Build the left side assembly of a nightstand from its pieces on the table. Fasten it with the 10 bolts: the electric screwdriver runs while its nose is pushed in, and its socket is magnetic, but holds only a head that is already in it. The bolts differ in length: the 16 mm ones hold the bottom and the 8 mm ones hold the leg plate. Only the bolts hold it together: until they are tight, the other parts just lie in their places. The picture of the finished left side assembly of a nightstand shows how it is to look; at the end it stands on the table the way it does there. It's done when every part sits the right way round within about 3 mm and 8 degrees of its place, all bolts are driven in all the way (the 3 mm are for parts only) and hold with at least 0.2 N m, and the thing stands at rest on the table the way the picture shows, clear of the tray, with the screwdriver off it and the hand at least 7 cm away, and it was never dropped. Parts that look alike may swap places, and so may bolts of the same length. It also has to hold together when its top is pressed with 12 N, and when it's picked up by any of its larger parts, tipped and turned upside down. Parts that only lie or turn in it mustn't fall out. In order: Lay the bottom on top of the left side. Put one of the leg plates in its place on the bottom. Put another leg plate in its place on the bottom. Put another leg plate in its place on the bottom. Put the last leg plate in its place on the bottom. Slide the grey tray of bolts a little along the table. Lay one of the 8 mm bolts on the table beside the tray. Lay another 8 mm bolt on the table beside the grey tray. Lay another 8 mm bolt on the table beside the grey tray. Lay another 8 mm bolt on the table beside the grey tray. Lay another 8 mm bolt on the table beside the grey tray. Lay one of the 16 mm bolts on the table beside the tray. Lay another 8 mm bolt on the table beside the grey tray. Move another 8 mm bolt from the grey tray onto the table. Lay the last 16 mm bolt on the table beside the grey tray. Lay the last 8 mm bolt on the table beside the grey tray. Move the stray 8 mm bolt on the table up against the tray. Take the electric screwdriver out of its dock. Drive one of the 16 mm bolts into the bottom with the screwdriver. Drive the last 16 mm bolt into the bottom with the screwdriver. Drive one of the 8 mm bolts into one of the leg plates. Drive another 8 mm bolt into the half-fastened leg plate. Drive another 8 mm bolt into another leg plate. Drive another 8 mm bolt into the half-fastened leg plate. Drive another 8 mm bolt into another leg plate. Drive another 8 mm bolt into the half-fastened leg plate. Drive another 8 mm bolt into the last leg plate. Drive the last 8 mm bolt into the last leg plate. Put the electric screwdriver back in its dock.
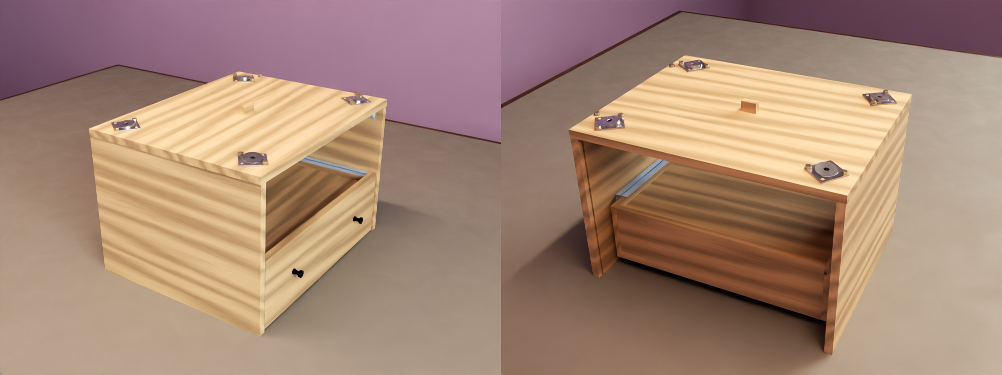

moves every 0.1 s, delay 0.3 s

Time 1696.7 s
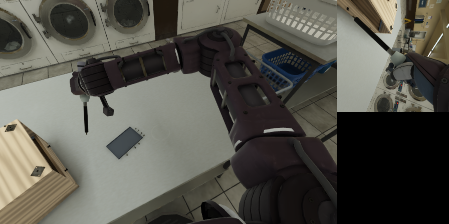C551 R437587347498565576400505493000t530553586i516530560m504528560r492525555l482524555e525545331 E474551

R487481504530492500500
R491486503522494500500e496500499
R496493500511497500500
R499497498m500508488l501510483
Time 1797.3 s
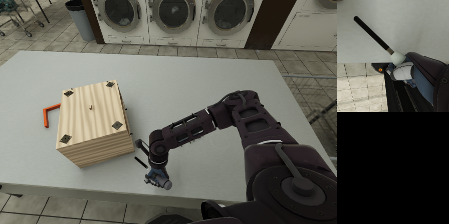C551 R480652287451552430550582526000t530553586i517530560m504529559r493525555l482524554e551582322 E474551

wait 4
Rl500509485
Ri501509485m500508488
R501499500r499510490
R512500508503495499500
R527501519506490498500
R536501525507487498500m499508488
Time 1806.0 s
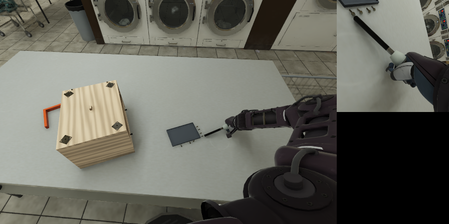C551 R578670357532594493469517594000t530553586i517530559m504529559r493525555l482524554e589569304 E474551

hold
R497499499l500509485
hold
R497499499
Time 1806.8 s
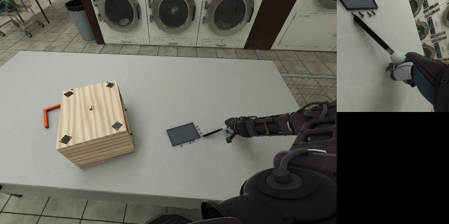C551 R577671357530595503468507595000t530553586i517530560m505529559r492525555l483524554e590571301 E474551

hold
hold
hold
hold
hold
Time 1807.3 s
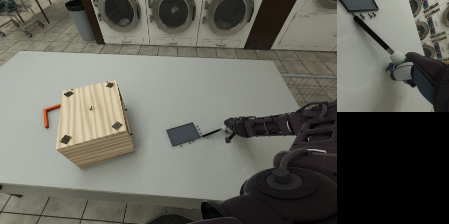C551 R576671357530595503468507595000t530553586i517530560m505529559r493525555l482524554e590571301 E474551

hold
hold
hold
R498499499
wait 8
Ri501509486l500509486
hold
hold
hold
Rl500509485
hold
hold
hold
hold
hold
hold
R499498499498501499500
R499498497494502498500i502509486
R499498496491503498500m500508489
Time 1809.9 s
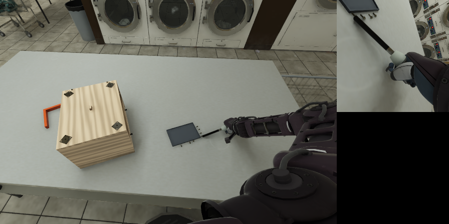C551 R576671357530595503468507595000t529553586i516530560m505529559r493525555l482524554e590571301 E474551

R500498495490504498500
R500498495489505497500
R500498495489505497500
R500498495489505497500
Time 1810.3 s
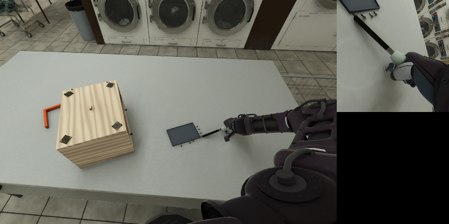C551 R576670356532595495471515595000t530553586i517530560m505529559r493525555l482524554e589570303 E474551

R499498495489504497500
R499498496491503498500
R499498497495502499500m500508488
hold
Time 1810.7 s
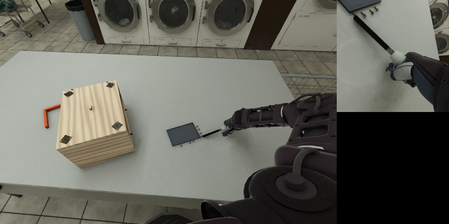C551 R577670353534591478479531593000t530553586i517530560m505529559r493525555l482524555e587568306 E474551

R499497499
hold
R499497500
R499497500i501509485
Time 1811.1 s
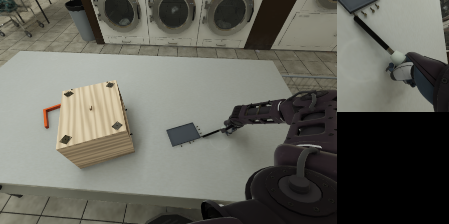C551 R576670352534588469482539590000t530553586i517530560m505529559r493525555l482524554e585568307 E474551

R500498500
R502499500
R505498500
R505497500
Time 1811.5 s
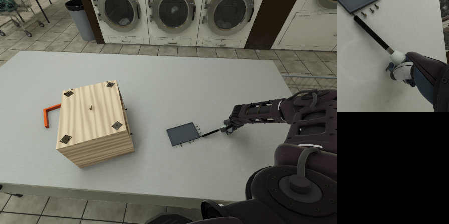C551 R576669352535588469482539590000t530553586i517530560m505529559r493525555l482524554e586568307 E474551

R503497500
hold
hold
hold
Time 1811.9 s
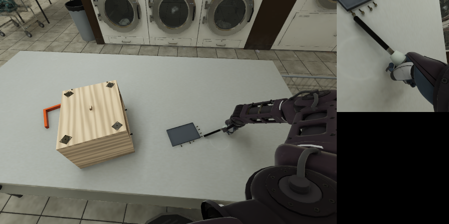C551 R578669352535588469482539590000t530553586i517530560m505529559r493525555l482524554e586568307 E474551

hold
hold
hold
Rr499510490
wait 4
Rl500509484
hold
hold
hold
R499499501500499500500
R499499503500497500500r498511491
R498499505500496500500
R497499505501496500500l500509485
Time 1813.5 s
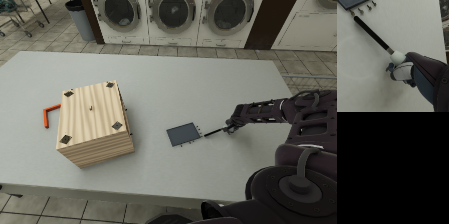C551 R578669353535588469482539590000t530553586i517530560m505529559r493525555l482524554e586568307 E474551

R497499505501496500500
R497499504500495500500
R497498504500495500500r499511491
R498498505501496500500
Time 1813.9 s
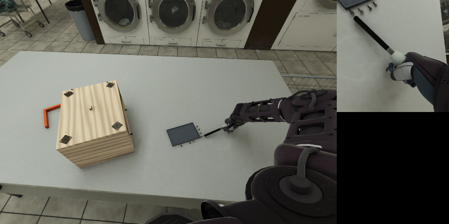C551 R578669355536588470478539589000t530553586i517530560m505529559r492525555l482524554e585568308 E474551

R498499505501496501500
R498499504500496501500m500508487
R498499504500495500500
R498498504500496500500
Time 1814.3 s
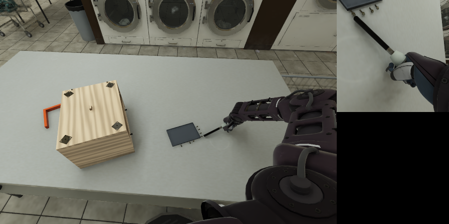C551 R578669357539588473472539588000t530553586i517530560m505529559r492525555l482524554e584569309 E474551

R498499504500496500500e495499505
R498499504501496500500
R498499505501495500500
R498499505500495500500
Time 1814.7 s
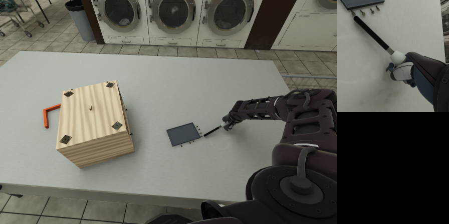C551 R577669359540588475466539586000t530553586i517530560m505529559r492525555l482524554e583569309 E474551

R499499503500497500500
R499499501
hold
R498499498
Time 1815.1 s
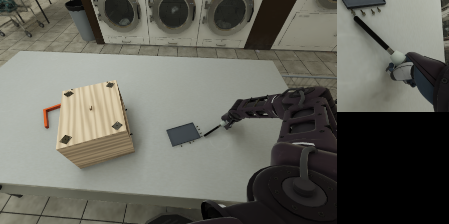C551 R577669362541588478461539583000t530553586i517530560m505529559r492525555l482524554e581569311 E474551

Rm500508488
hold
hold
hold
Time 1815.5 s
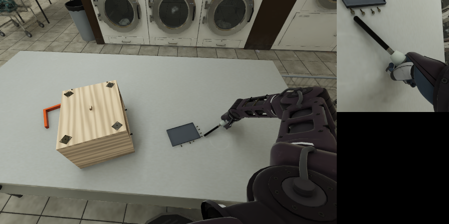C551 R577669362542588479460539583000t530553586i517530560m505529559r492525555l482524554e581570311 E474551

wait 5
R498498499
hold
R498498499
hold
hold
Rm499508488
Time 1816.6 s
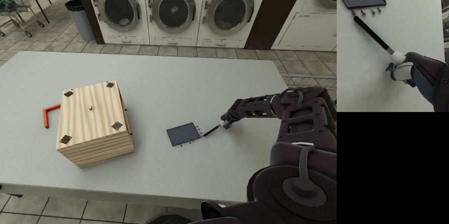C551 R576669362542588479460539583000t530553586i517530560m505529559r492525555l482524554e581570311 E474551

hold
hold
Rm500508488
hold
R498499498
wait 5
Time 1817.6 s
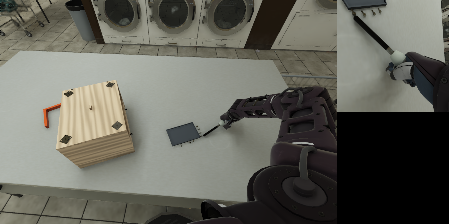C551 R576669362542588479460539583000t530553586i517530560m504529559r492525555l482524554e581570311 E474551

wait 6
R498499500503498502500
R498499501507496504500
R498499502510495505500m501508488
R498500502511496505500
R497501502510496505500
R497500502510495505500m500508488
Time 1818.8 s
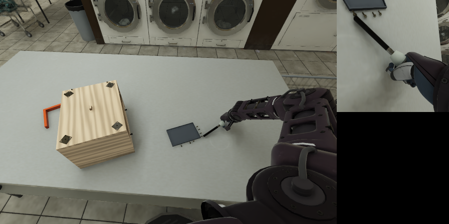C551 R576670362539591486455532583000t530553586i517530560m504529559r492525555l482524554e582569310 E474551

R498500502510495505500
R498500502510496505500
R499499502507497504500
hold
